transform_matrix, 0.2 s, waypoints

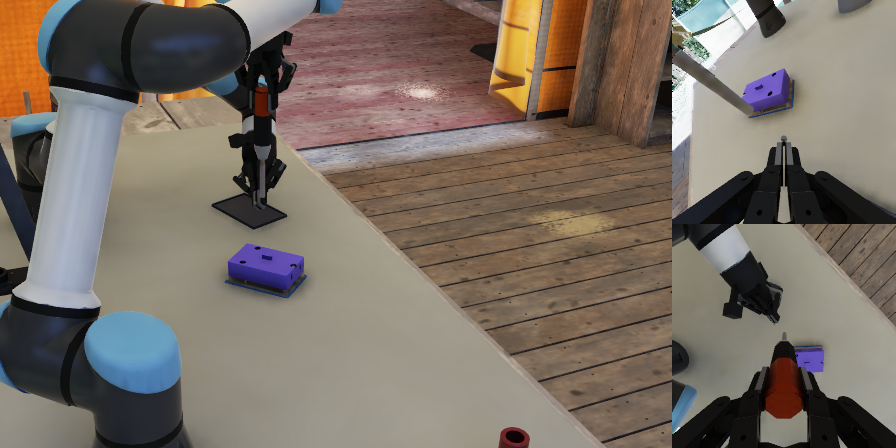R 446 152 318, 0 1 -100, 65 -76 0, 32. L 460 208 79, -28 -79 -54, -66 57 -49, 2. Camera -117 -1371 876, 39 80 -45, 91 -41 4
right matrix: 0.762 0.647 0.000 0.446 0.647 -0.762 0.006 0.152 0.004 -0.005 -1.000 0.318; gripper: 0.032
left matrix: -0.691 -0.664 -0.285 0.460 -0.219 0.568 -0.793 0.208 0.689 -0.486 -0.538 0.079; gripper: 0.002

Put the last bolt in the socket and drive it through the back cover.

right matrix: 0.769 0.640 0.000 0.446 0.640 -0.769 0.006 0.152 0.004 -0.005 -1.000 0.319; gripper: 0.023
left matrix: -0.323 -0.891 -0.317 0.454 -0.259 0.406 -0.877 0.191 0.910 -0.202 -0.362 0.078; gripper: 0.001
